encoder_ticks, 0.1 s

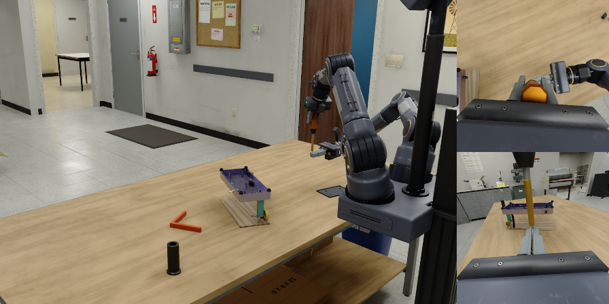R joints 48 66 29 81 40 64 43, 541 -188 193, 26 96 -11, 97 -26 0, 2. L joints -45 56 -5 63 -20 52 21, 551 -184 353, 36 -21 -91, -49 -87 0, 29. Torso joints 595. Base. Camera -645 1482 793, 70 -66 -28, -69 -73 1
2593,2798,2375,2969,2504,2772,2536,2,1534,2681,1993,2761,1817,2640,2283,29,595,0,0,2048

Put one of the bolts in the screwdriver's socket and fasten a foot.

2593,2799,2375,2969,2504,2772,2536,3,1535,2682,1992,2768,1816,2630,2285,0,595,0,0,2048
